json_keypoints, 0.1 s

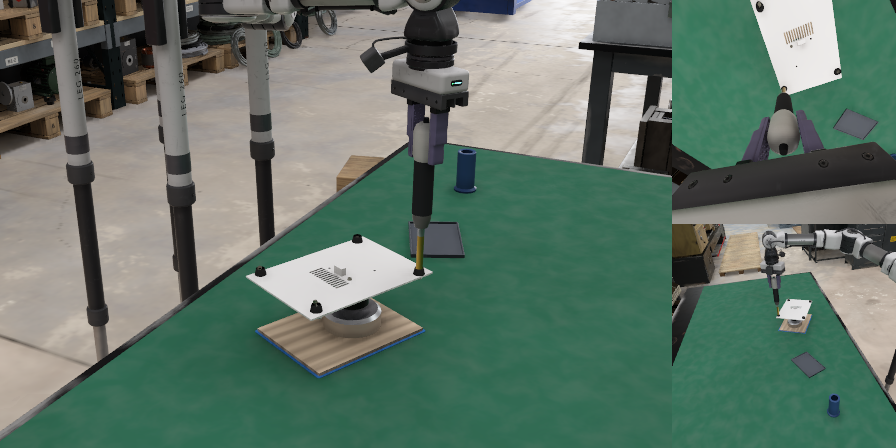R 737 -385 284, 0 -4 -100, -87 50 -2, 35. Base. Camera 1157 -1436 670, -43 81 -40, 88 47 -1
{"arm": {"points": [736.9, -380.2, 403.9, 760.7, -398.5, 284.5, 713.3, -371.4, 283.4]}, "base": [0.0, 0.0, 0.000]}

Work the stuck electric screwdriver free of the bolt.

{"arm": {"points": [736.7, -377.9, 408.8, 757.2, -394.2, 289.6, 718.4, -372.1, 288.3]}}
